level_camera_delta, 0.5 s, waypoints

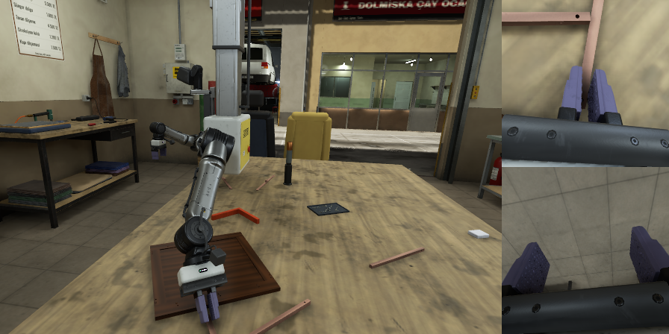R -563 393 1758, 0 100 0, -16 0 -99, 94. L -77 452 505, 29 72 -63, -91 0 -42, 12. Base. Camera 1235, 1 25 97, 100 -2 0

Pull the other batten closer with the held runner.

R500500500 L517500512501480500497 B500500500
